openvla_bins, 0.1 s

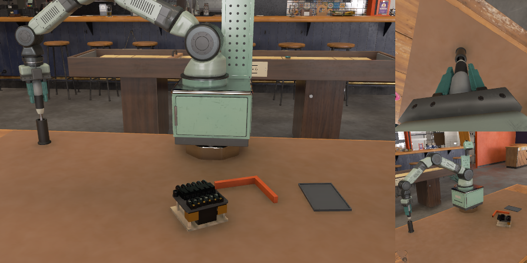R -577 -119 1399, 0 95 32, 85 -17 50, 35. Camera 502, 0 -95 -32

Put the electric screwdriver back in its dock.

128 133 131 128 128 128 0
